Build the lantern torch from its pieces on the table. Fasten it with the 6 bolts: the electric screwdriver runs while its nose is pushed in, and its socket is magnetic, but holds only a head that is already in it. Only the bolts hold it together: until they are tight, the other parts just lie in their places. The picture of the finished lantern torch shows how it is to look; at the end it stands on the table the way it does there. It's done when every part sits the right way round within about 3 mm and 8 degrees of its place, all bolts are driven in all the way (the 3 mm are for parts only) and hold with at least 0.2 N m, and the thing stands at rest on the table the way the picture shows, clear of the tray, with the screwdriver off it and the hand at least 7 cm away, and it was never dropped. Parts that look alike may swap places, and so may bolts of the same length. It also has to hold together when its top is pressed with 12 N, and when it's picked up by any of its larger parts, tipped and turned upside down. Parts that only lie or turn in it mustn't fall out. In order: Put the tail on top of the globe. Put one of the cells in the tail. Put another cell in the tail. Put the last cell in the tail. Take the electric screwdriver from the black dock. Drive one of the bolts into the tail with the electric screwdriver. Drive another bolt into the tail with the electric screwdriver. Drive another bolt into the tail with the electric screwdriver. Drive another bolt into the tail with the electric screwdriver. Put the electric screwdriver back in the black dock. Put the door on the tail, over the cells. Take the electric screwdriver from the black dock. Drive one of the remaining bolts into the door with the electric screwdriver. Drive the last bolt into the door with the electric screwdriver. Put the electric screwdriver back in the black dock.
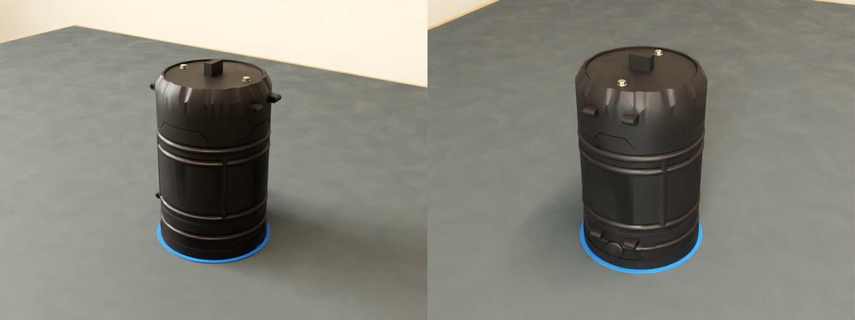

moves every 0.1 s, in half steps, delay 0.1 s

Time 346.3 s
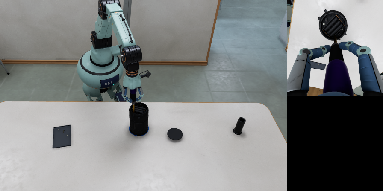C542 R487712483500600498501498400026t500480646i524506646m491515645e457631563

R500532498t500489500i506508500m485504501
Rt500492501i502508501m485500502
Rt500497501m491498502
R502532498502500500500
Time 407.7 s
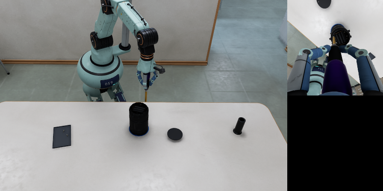C542 R504697493500600495407498464022t500480646i515510646m484510646e460627571

R556526467
R551544470
R543552476
R533550480
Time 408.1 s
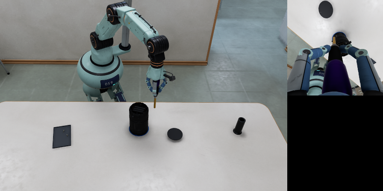C542 R516704485500600495407499464022t500480646i515510646m484510646e468636562

R523542485
R514530491
R506516496
R502504500
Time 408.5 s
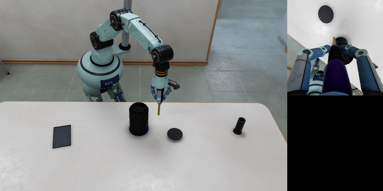C542 R521712482501600495407499464022t500480646i515510646m484510646e472642557

hold
hold
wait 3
B501502500
B503505500
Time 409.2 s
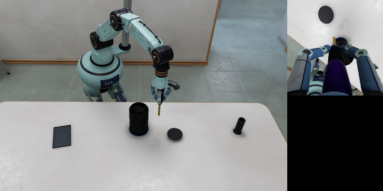C542 R521713482501600495407499464022t500480646i515510646m484510646e472643557

B505508500
B507512500
B509515500
Rm537478467 B511518500
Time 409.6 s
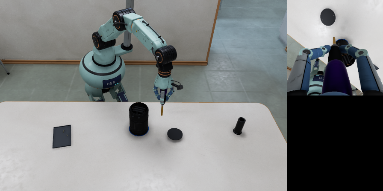C542 R526713482501600495407499464022t500480646i515510646m484510646e476643558

B514521500
B515524499
B516527499
B518529500
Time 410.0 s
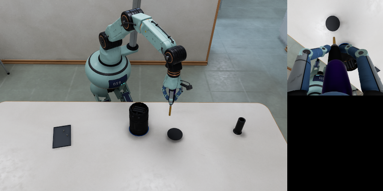C542 R535713482501600495407499465022t500480646i515510646m484510646e487643558

B519530500
B521533500
B522535500
B522537500
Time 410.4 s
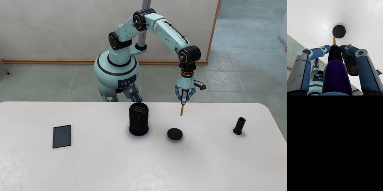C542 R553712483501600495406499465022t500480646i515510646m484510646e502643558

B522537499
B524538499
B525539500
B524538500
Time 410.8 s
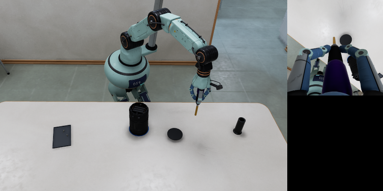C542 R573712483501600495406499465022t500480646i515510646m484510646e521642558

B524538499
B523538499
B523538500
B523537500
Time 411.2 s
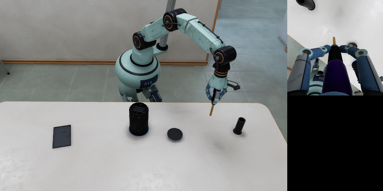C542 R592713483501600495406499465022t500480646i515510646m484510646e541643558

B522536500
B520533500
B519531500
B519530499
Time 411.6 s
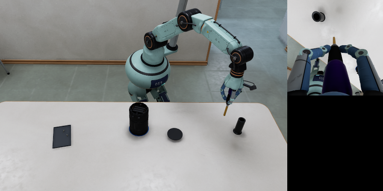C542 R610713483501600495406499465022t500480646i515510646m484510646e560643558

B518528499
B516525500
B514522500
B512520500
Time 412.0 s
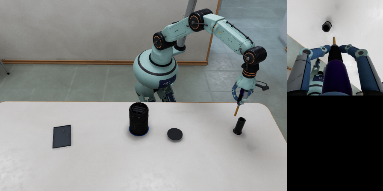C542 R624713483501600495406499465022t500480646i515510646m484510646e574643558

B509516500
B507513500
B506509500
B504506500
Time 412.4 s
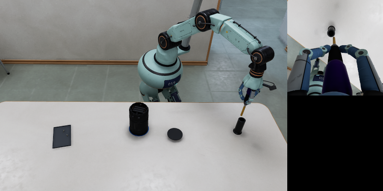C542 R631713483501600495406499465022t500480646i515510646m484510646e583643559

hold
hold
hold
hold
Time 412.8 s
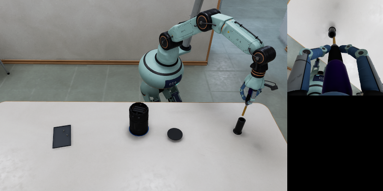C542 R633713483501600495406499465022t500480646i515510646m484510646e584643558

hold
hold
hold
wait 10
R504510502
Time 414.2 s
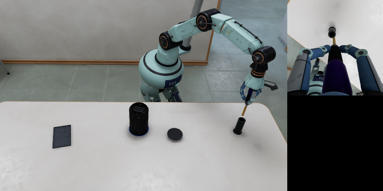C542 R633713483501600495406499465022t500480646i515510646m484510646e584643558

R508526502
R510546504500500502500
R512562505
R508566504
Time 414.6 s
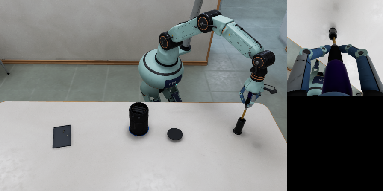C542 R635721484500600495406498465022t500480646i515510646m484510646e586644558

R504560500500498500500
R500552500
R498548500
R498540500
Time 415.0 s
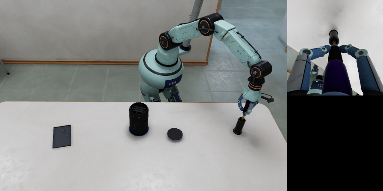C542 R635734484500600495407498464022t500480646i515510646m484510646e588647556

R500536502
R500526500
R500516500
R500508500
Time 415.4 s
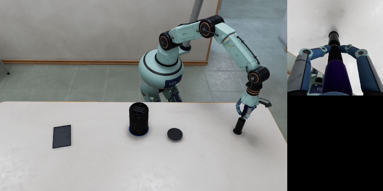C542 R635741484500600495407498464022t500480646i515510646m484510646e589650555

hold
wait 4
R500500500
R498506500
R498510500
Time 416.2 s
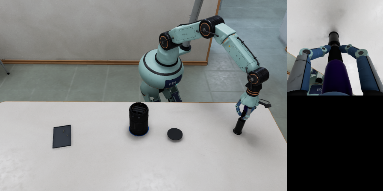C542 R635742484500600495407498464022t500480646i515510646m484510646e589650554

R500510500
R500508502
R500508502
R500508502
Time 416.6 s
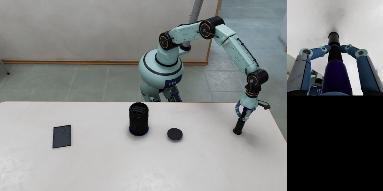C542 R635744484500600495407498464022t500480646i515510646m484510646e589651554

R500498500
hold
hold
Rm537479466
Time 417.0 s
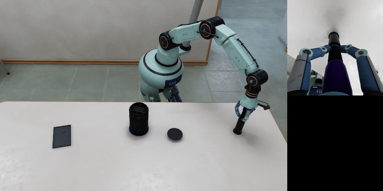C542 R635745484500600495407498464022t500480646i515510646m484510646e589651554

hold
hold
hold
Rm537479467
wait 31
Ri463476465
hold
hold
hold
hold
hold
hold
hold
hold
hold
hold
hold
hold
hold
hold
R500500500t500524487i471482478m529484479
Rt500507497i490494495m509495495
Rt500499500i501501500m499501500
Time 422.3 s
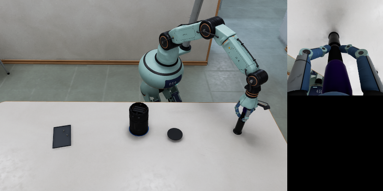C542 R635745484500600495407498464022t500480646i516510646m484510646e589651554

R500494500t500497500i503502500m497502500
R500484500t500500499i500500499m500500499
R500466500t500499499i501500499m499500499
R500450502t500494500i507504500m494503500
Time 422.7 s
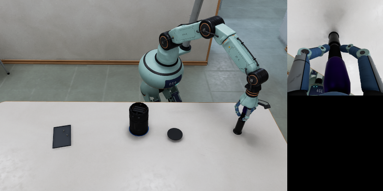C542 R635743484500600495407498464028t500477646i518512647m481511646e589650554

R498430502t500478500i520510500m481511500
R498416500t500491500i509504500m492504500
R498410500t500486500i513507500m487507500
R496410500502496502500t500488500i513507500m488507500
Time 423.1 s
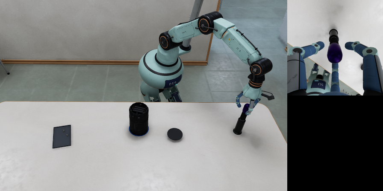C542 R635727484500600495407498464056t500463646i530518647m469518646e587646557

R488422501500486504500
R480438499500476506500t500496500i505503500m495503500
R472462499500462508500t500500501i501501500m499501500
R466482499500450510500t500501500i499499500
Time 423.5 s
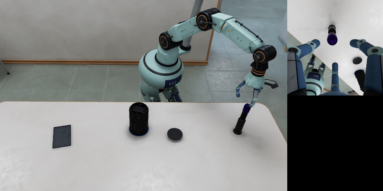C542 R632711484498600494413495452079t500452646i541524647m459524647e585642559

R462498500499444512500t500507499i491495498m509495498
R462510500499442512500t500515497i482489496m519489496
R458518500499440514500t500526493i469482489m531482489
R452524498501440514500t500526493i470483488m530482488
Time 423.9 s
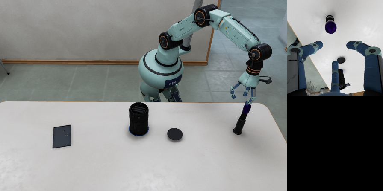C542 R623711484492599492442489420054t500463645i530517645m471517644e582638562

R450528498503440514500t500492503i510506504m489506504
R446534500503440516500t500485505i519511508m481511508
R444538502503440516500
R442540502505440516500t500497501i507504502m493504502
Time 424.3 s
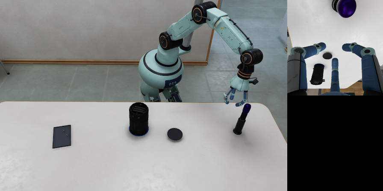C542 R612718484486598488485486402051t500464646i528516646m472516646e578635563

R444544500507442516500
R442548500507442516500t500504500i498499500m502499500
R440550499507442516500t500508498i489494497m510494497
R442550500507442518500t500516495i479488492m521488492
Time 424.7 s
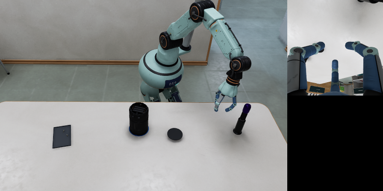C542 R599728484480597486530492405055t500465646i530518647m469518646e575633564

R442552500509442518500t500525490i468481483m532482483
R442554500511444518500t500523490i473484484m528484484
R444554500511444518500t500511497i489493496m511493496
R446554502511444518500t500484509i519513512m481512512
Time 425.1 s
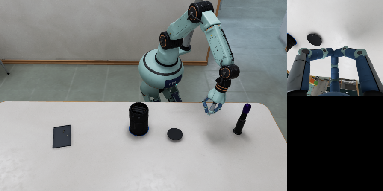C542 R585740484474595483568505427000t500489637i506501635m495501635e573634562

R446554502513442521500i519513511
R450552500515444521500
R454552498515444521500t500496500
R458550498515446521500t500499499
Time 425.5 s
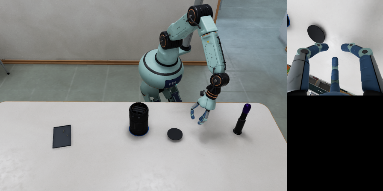C542 R575750484469593480588521458035t500473647i522512646m478512646e572636558

R460550498517444523500t500500499m499501500
R464546498517444523500t500499501
R470542499517446523500t500499501
R476538499517448521500
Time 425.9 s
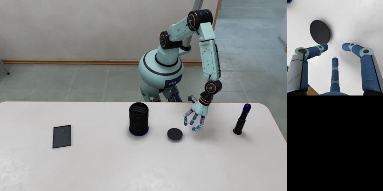C542 R565762483462590477591540506040t500472646i524514647m475514647e572641554

R482534499517454519500
R486528499513464517500
R492520500509474512500
R496512502506486506500
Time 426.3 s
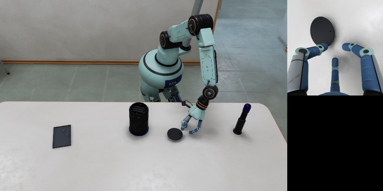C542 R561769483458587475578549539040t500472647i524514647m475514647e572645550

R498504502502494504500
hold
R502500500500500500500
hold
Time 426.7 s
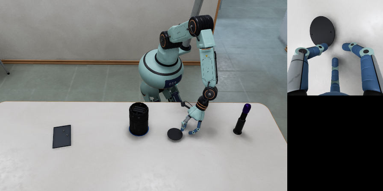C542 R561770483457586474574550544040t500472647i524514647m475514647e573646549

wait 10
R498500500
R492502500
R486502499
R482504497
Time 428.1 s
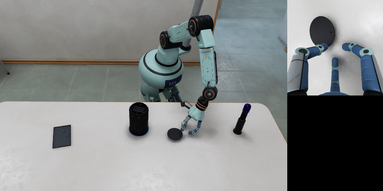C542 R560770483457586474575550544040t500472647i524514647m475514647e572646549

R480504497
R480504499
R480502499
R482502495
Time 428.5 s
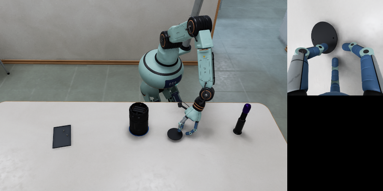C542 R556771482457587474575550544040t500472647i524514647m475514647e571646548

R484502493
R488502493500500502500
R490502494498500506500
R492502496491500514500
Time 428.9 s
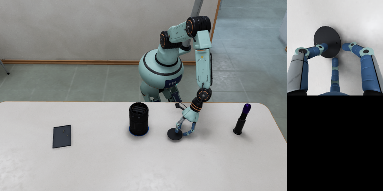C542 R553771481457586474574550544040t500472647i524514646m476514647e569647547

R496502500487500523500i500501500
R500502500483500527500
R502502500483500527500
R500502500483500529500
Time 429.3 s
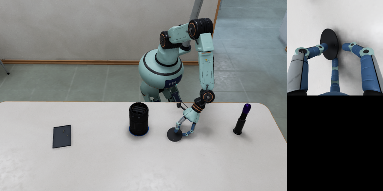C542 R552771481445577467566564539040t500472647i524514646m476514646e573650546

R500502500483500529500
R500502498483500527500
R500502498485500523500
R496502498491500514500
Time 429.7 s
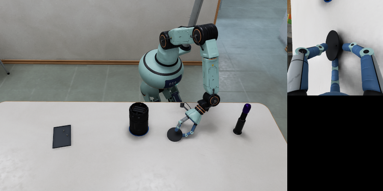C542 R551771480431559459551581530040t500472647i524514646m476514647e580657544

R496500498
R496500498
hold
hold
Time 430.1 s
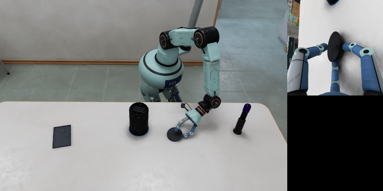C542 R550770480427553457546585527040t500472647i524514646m476514647e581659543

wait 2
Rt500504500i498498500m503498500
Rt500505500i496498500m504498500
Rt500505500m504498500
R500500500500500502500t500505500i496498500m504497500
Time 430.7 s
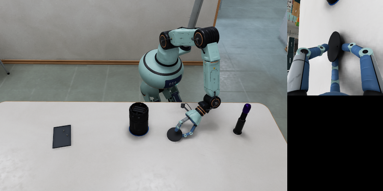C542 R550771480427553457546585527036t500475647i523513646m477513647e581659543

Rt500505500i496498500m504497500
Rt500505500i496498500m504497500
Rt500505500i496498500m505498500
Rt500505500i496497500m505498500
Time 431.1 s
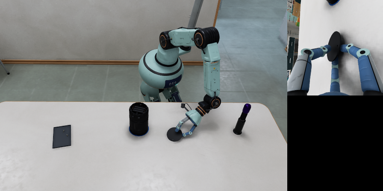C542 R550771480427553457546585527024t500481647i518511646m482510647e581660543

Rt500505500i496497500m505498500
Rt500505500i496497500m505497500
Rt500505500i496498500m505497500
Rt500505500i496498500m505497500
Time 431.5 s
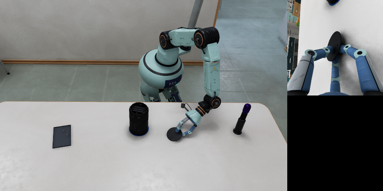C542 R550771480427553457546585527012t500487647i513508647m488507647e581660543

Rt500505500i496498500m505497500
Rt500500499i496497500m505496500
Ri495497500m506496499
Ri495496499
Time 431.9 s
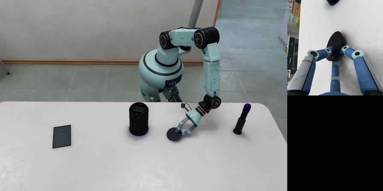C542 R550770480427553457546585527006t500489647i510506647m492506648e581660543

Ri495496499
Rt500504499i496497498m505496497
Rt500507497i493496495m509494494
hold
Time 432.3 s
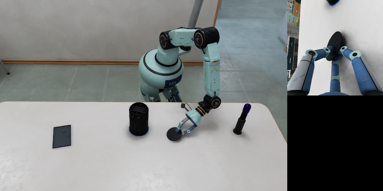C542 R550771480427553457546585527002t500488647i507504647m494504648e581660543

Rt500507497i493496495
hold
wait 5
R500498500
R500494500
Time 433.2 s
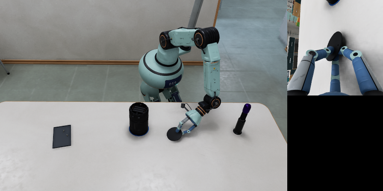C542 R550770480427553457546585527001t500489647i507504646m495504647e581660543

R500488500
R500480500
R500470500
R498460500498500498500
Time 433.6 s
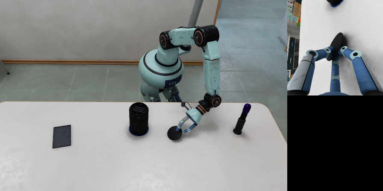C542 R550767480427553457546585527001t500489647i507504646m495504647e581658544

R496460500490508492500
R498466500479518483500
R498472498465530474500
R498480498455540464500
